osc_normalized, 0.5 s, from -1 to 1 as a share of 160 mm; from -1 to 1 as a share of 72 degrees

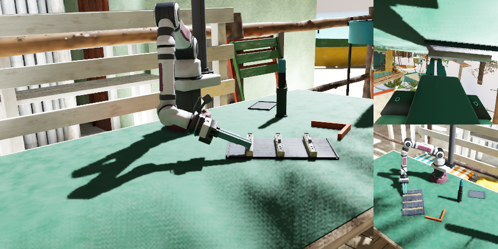R 398 -88 40, 65 66 -38, -71 70 0, 6. Camera 1165 -850 396, -78 56 -26, 60 80 -5

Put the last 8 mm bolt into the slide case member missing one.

[0.005, -0.004, -0.019, 0.000, 0.000, 0.000, 1.00]
